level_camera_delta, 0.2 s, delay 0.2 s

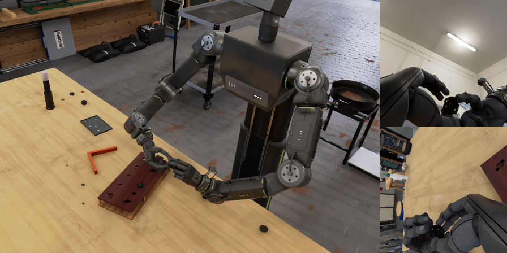R -15 828 960, 93 1 -38, -26 73 -64, 18, tips 13 24 104, 20 54 105, 5 55 106, -8 34 52, -18 34 46. L -3 829 950, -93 -3 37, 16 87 47, 37, tips 13 -14 105, 20 -64 106, 5 -64 106, -8 -33 55, -18 -33 49. Base. Camera 1787, 4 57 82, 100 -8 0

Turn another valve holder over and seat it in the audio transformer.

R500500500500500500485t500505499i500499500m499497499r500500500l500500500 L509501496500500500505t500502499i500497499m500497500r500500500l500500501
